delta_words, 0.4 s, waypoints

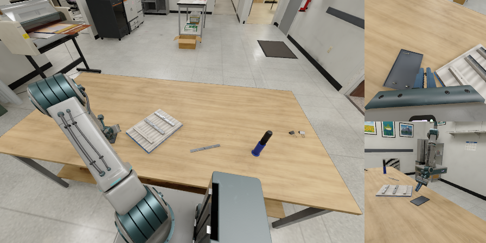R -423 711 596, -10 69 71, 92 -20 33, 6. Base. Head -80 47. Camera 786, 0 73 68, 100 0 0

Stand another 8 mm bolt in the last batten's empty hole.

R right 53 up 9 near 2 tipaway 10 cw 31 tipleft 11 close 6 B500500500 E502500
